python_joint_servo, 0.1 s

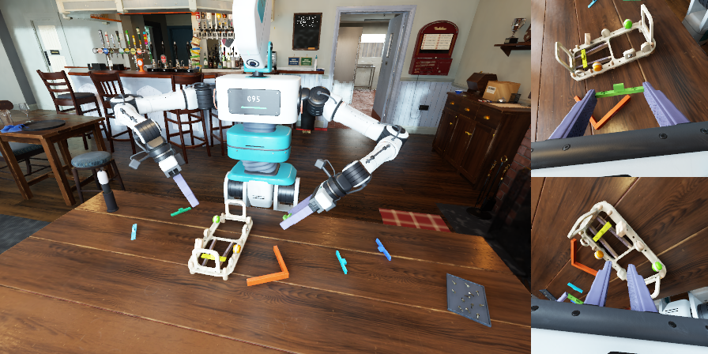R joints 84 53 -90 105 103 -67 101, 447 -138 196, -1 45 -89, -80 -54 -26, 28. L joints 43 64 -56 103 111 -64 99, 416 180 150, -1 -71 -71, -98 16 -15, 85. Torso joints 402. Base. Camera 1105 233 644, -88 -17 -45, -19 98 1
right.servo_j([1.469, 0.930, -1.567, 1.839, 1.803, -1.162, 1.762])
right.gripper.move(0.028)
left.servo_j([0.747, 1.122, -0.970, 1.802, 1.939, -1.110, 1.728])
left.gripper.move(0.085)
torso.move(0.402)
base.move(0.000, 0.000, 0.000)

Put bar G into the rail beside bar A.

right.servo_j([1.466, 0.921, -1.590, 1.842, 1.930, -1.002, 2.046])
right.gripper.move(0.031)
left.servo_j([0.863, 1.018, -1.072, 1.822, 1.864, -1.061, 1.996])
left.gripper.move(0.075)
torso.move(0.394)
